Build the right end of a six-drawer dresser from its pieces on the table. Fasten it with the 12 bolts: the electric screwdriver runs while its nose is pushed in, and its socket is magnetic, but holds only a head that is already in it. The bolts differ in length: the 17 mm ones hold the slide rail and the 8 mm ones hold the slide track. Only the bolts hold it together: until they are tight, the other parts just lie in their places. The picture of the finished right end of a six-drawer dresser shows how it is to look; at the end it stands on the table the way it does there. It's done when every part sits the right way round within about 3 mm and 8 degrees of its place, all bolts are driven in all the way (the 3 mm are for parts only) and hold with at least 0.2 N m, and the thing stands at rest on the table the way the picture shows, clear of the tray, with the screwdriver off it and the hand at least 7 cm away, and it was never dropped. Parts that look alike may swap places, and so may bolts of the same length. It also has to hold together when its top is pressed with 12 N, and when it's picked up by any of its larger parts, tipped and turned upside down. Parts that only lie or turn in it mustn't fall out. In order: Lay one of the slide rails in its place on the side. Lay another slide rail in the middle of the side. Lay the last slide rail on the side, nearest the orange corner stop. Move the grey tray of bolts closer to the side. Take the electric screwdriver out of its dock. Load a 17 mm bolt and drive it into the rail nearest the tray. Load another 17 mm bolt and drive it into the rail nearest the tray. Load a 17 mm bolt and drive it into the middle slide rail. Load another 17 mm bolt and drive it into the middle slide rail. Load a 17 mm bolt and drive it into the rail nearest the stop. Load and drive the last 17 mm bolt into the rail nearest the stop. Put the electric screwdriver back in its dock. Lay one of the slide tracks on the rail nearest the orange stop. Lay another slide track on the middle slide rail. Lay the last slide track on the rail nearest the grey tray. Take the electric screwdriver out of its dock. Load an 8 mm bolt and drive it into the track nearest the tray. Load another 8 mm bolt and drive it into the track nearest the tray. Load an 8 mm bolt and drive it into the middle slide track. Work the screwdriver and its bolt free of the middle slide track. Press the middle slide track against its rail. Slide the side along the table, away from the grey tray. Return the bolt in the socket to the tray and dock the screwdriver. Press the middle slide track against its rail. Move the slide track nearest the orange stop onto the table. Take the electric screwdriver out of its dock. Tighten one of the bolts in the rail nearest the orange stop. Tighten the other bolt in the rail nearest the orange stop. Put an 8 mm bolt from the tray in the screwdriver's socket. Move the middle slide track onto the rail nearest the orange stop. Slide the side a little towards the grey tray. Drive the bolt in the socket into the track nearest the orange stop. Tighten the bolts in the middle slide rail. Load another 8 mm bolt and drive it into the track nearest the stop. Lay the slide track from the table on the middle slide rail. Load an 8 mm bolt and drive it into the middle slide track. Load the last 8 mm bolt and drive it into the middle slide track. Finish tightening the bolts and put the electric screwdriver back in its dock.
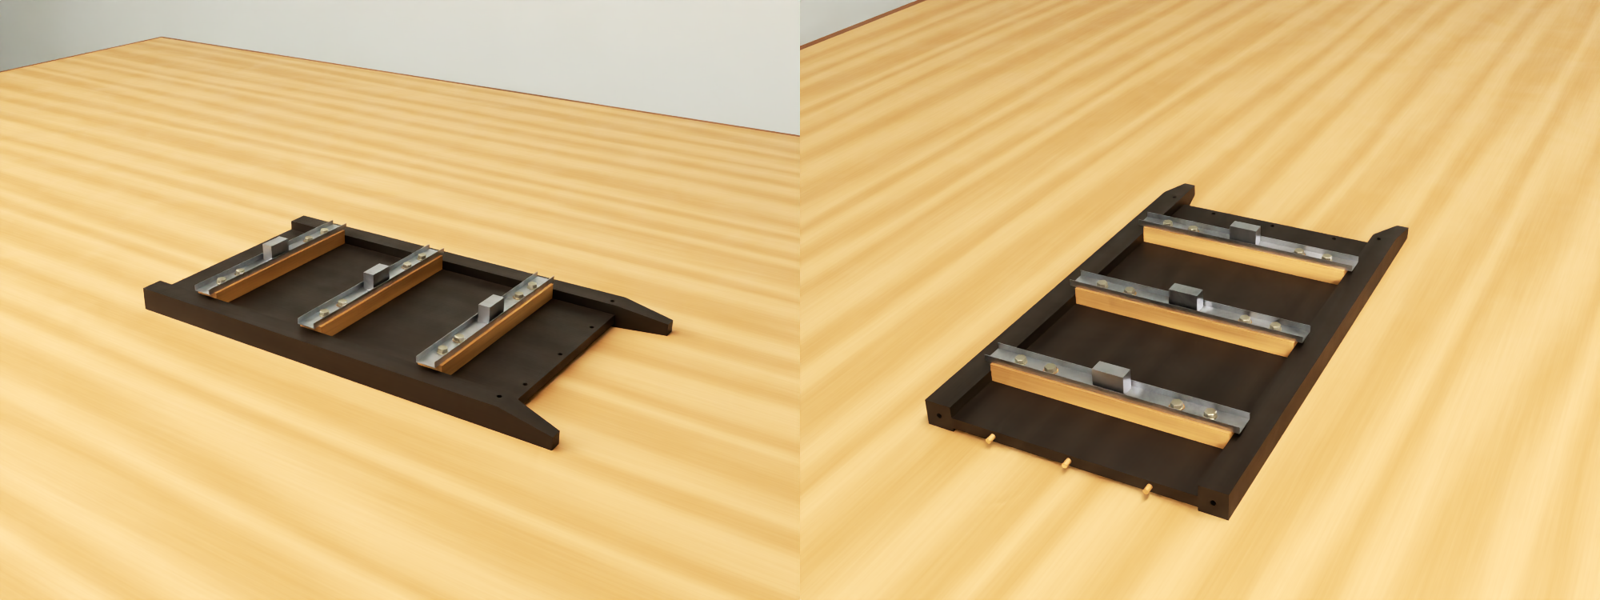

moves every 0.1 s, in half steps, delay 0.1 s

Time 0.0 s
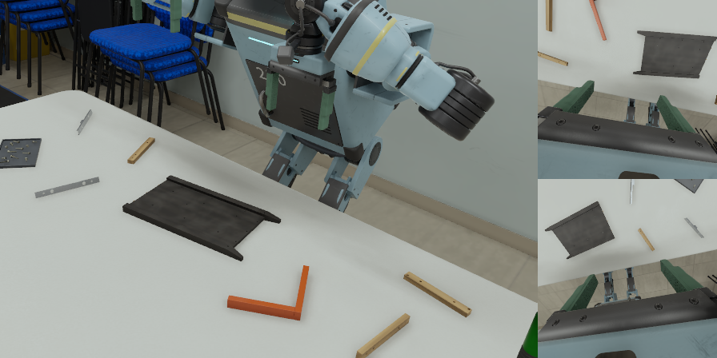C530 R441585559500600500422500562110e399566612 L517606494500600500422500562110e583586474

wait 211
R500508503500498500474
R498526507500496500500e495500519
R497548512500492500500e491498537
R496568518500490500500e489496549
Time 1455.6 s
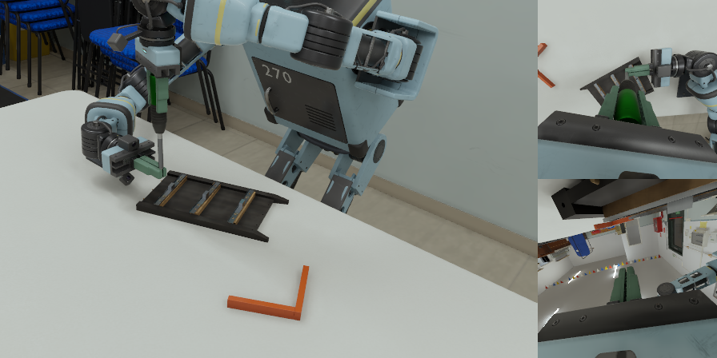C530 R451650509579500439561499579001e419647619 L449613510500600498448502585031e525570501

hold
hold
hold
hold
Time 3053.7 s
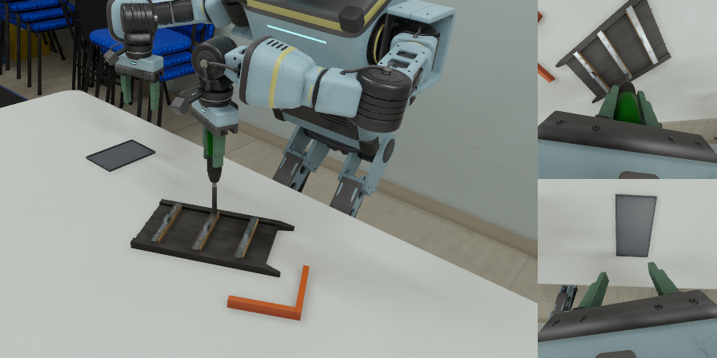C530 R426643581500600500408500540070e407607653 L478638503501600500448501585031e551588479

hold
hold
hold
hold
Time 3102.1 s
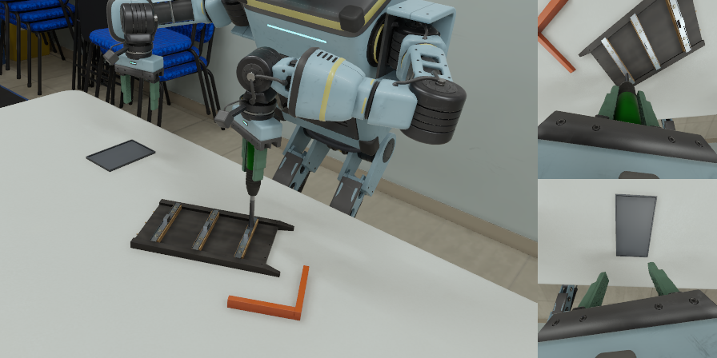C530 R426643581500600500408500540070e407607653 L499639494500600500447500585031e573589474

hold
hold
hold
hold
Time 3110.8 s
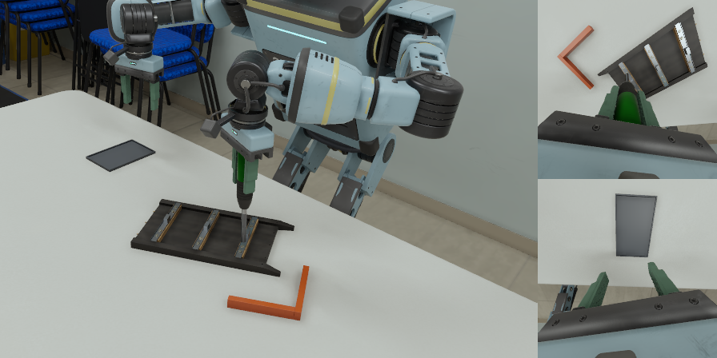C530 R426643581501600500408500540070e407607653 L495635476501600500448500585031e571586474

L500506500
L500502500
L500500500498500501500
L500500500
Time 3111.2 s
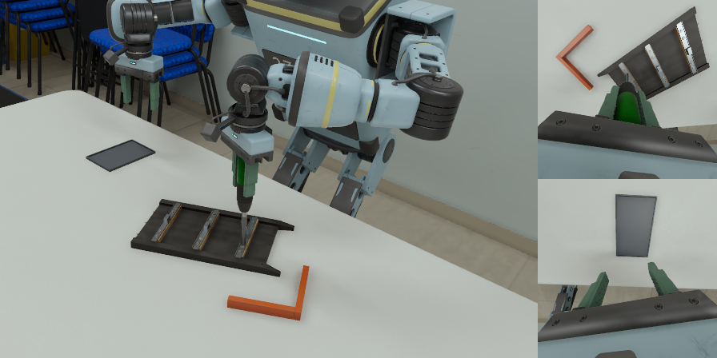C530 R426643581500600500408500540070e407607653 L495637476501600500448500585031e571587474

hold
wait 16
L500500503
L501500504
L501500504
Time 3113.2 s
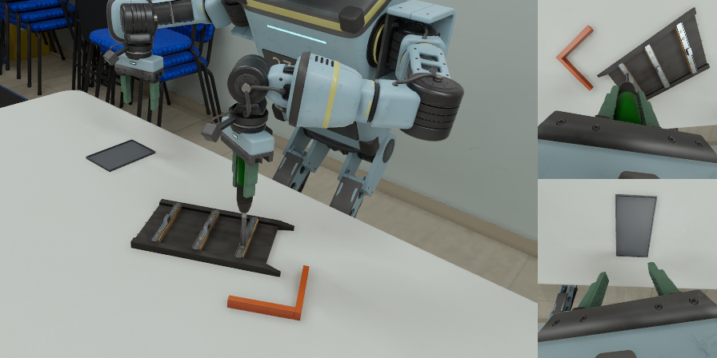C530 R426643581500600500408500540070e407607653 L495637476500600500448501585031e571587474

L500502503
hold
L500502500
hold
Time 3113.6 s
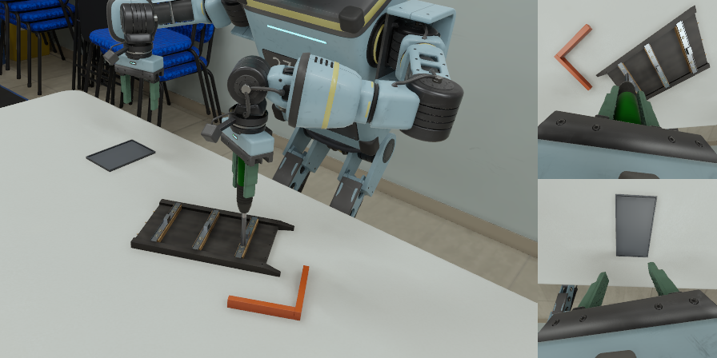C530 R426643581500600500408500540070e407607653 L495638477500600500448501585031e571588474

hold
L500502500
hold
hold
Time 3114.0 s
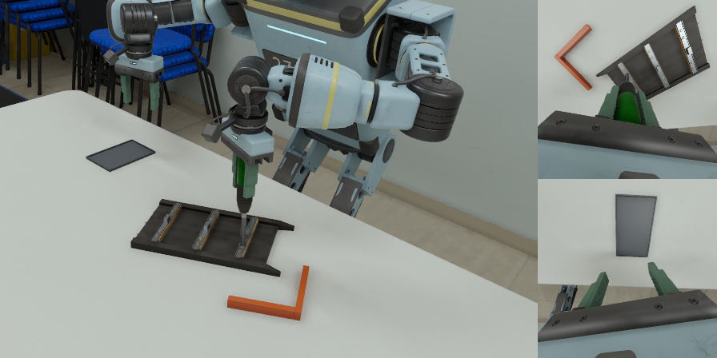C530 R426643581500600500408500540070e407607653 L495638477500600500448500585031e571588474

hold
hold
L501502502
hold
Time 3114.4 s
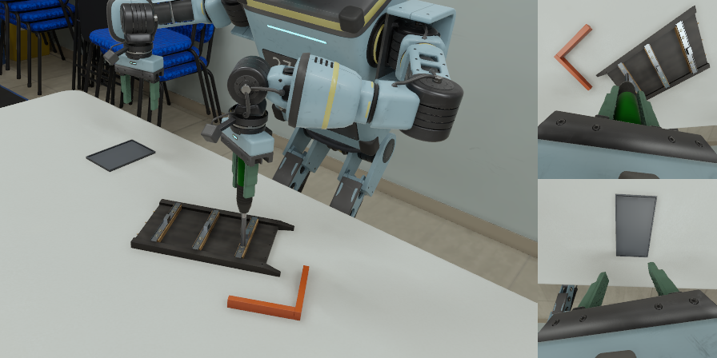C530 R426643581500600500408500540070e407607653 L495638477500600500448501585031e571588474

hold
L502504499
hold
hold
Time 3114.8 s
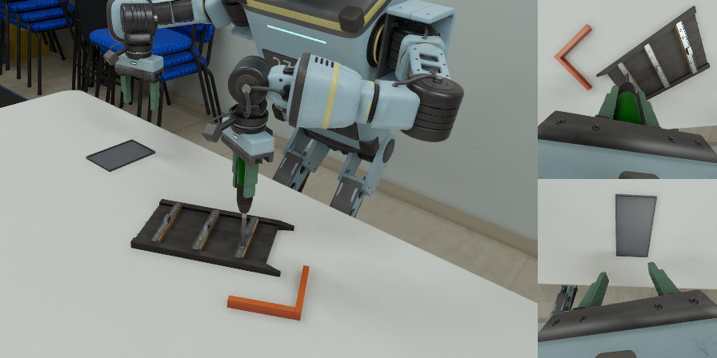C530 R426643581501600500408500540070e407607653 L495638477500600499448501585031e572588474

hold
hold
hold
hold
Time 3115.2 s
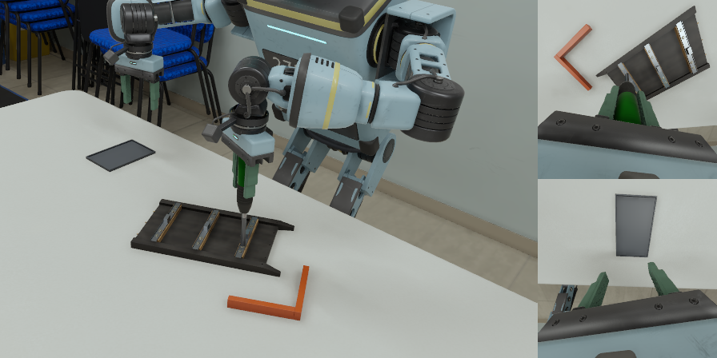C530 R426643581500600500408500540070e407607653 L495638477500600499448500585031e572588474

hold
hold
hold
hold
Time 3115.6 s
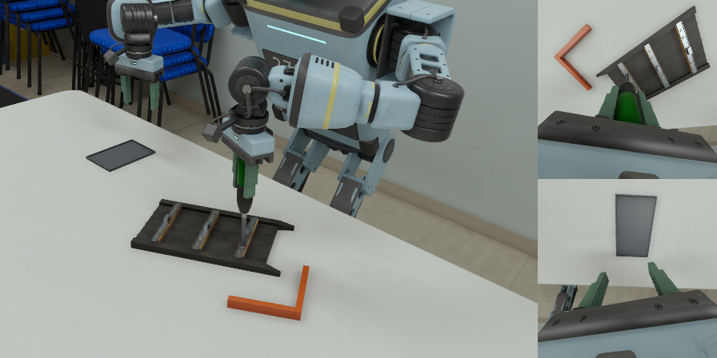C530 R426643581500600500408500540070e407607653 L495638477500600499448500585031e572588474

hold
hold
hold
hold
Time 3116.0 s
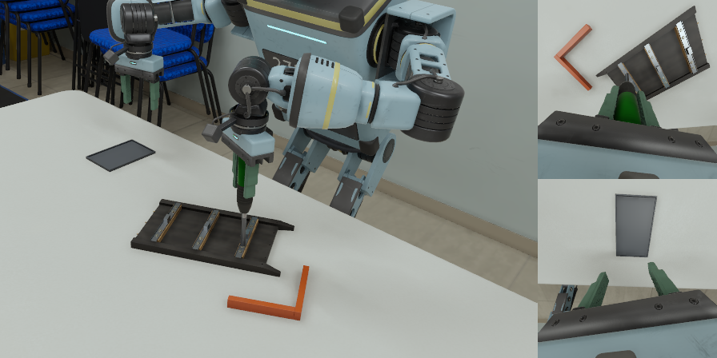C530 R426643581500600500408500540070e407607653 L495638477500600499448500585031e572588474

hold
hold
hold
hold
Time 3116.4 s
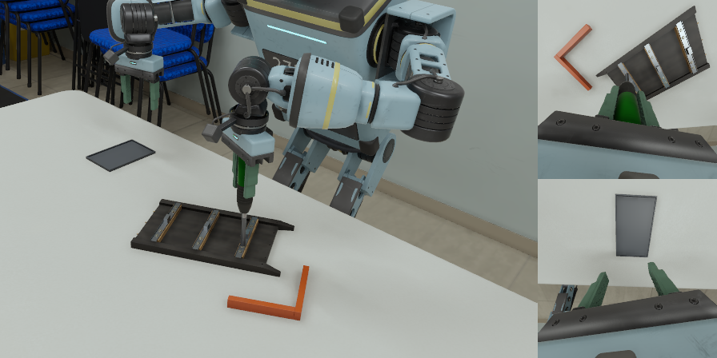C530 R426643581500600500408500540070e407607653 L495638477500600499448500585031e572588474

hold
hold
hold
L500504500
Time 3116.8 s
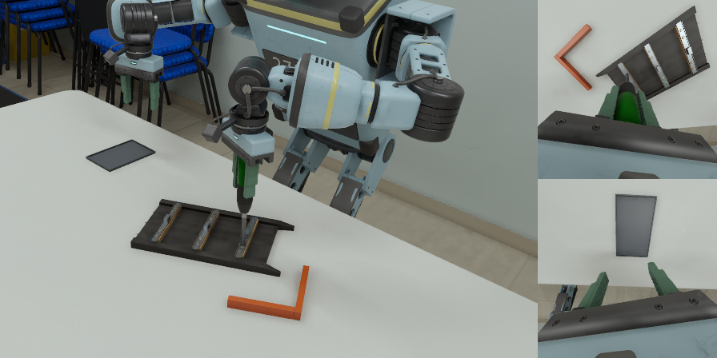C530 R426643581500600500408500540070e407607653 L495638477500600499448500585031e572588474

L501506502
L501510502
L498510501
L498510501
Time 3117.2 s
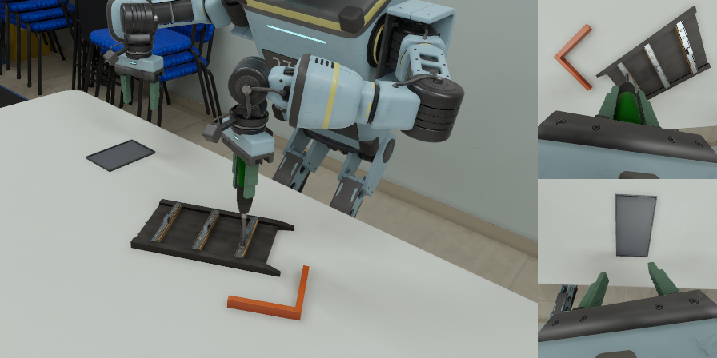C530 R426643581500600500408500540070e407607653 L495638477500600499448501585031e572588474

L498510501
hold
L500508503
hold
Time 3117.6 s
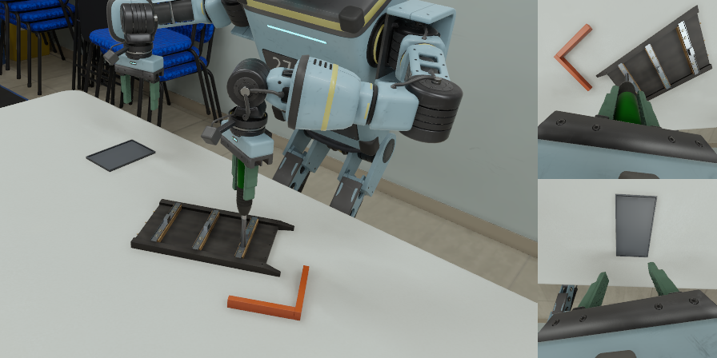C530 R426643581500600500408500540070e407607653 L495639477500600499447501585031e571588474

hold
L498508501
hold
hold
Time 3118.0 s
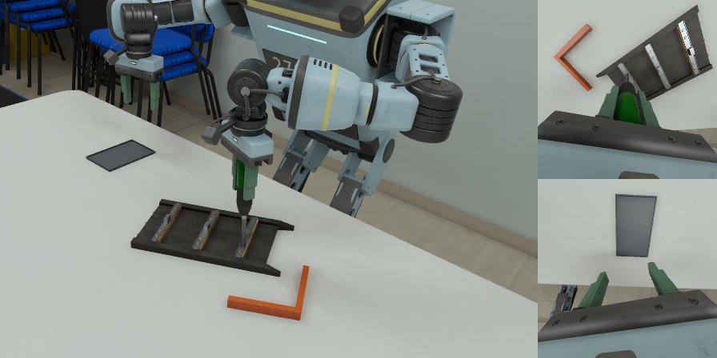C530 R426643581500600500408500540070e407607653 L495639477501600498448502585031e571589474

hold
hold
hold
hold
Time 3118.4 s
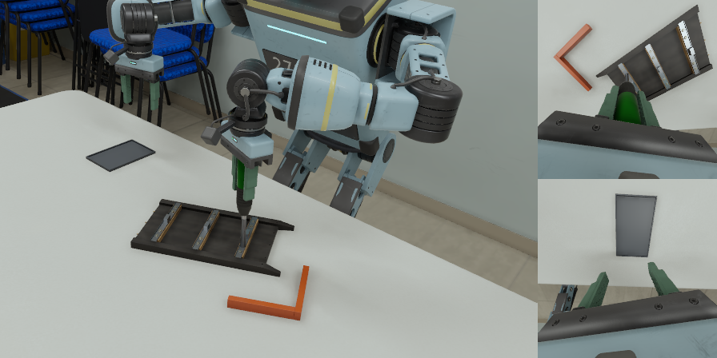C530 R426643581500600500408500540070e407607653 L495639477501600499448502585031e571589474

hold
hold
L501504502
L501502502
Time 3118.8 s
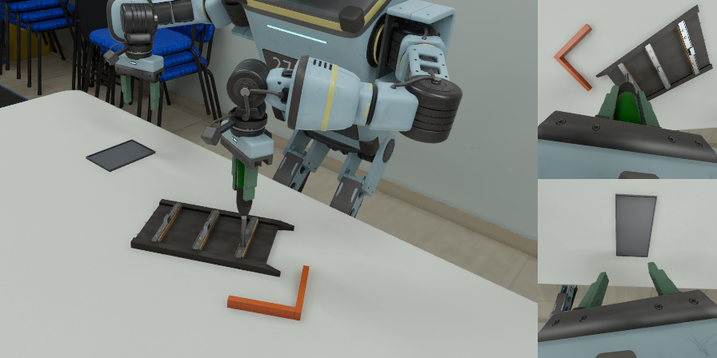C530 R426643581500600500408500540070e407607653 L495639477501600499448502585031e571589474

L500500503
L500498503
hold
hold
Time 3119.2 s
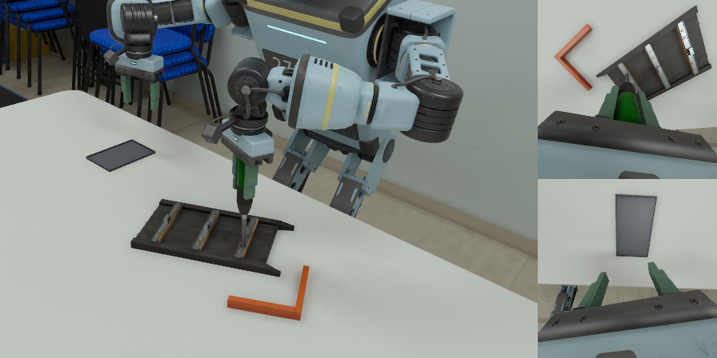C530 R426643581500600500408500540070e407607653 L495639477500600498448501585031e571588474

hold
hold
hold
hold
